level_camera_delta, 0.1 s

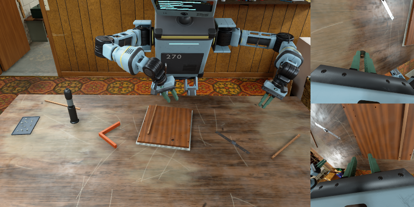R 84 661 1011, 47 88 10, -87 44 24, 34. L 562 722 1044, -42 91 -9, -84 -35 41, 14. Base. Camera 1587, 0 56 83, 100 0 0

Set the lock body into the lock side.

R535470513505502481504 L470486502494505518487
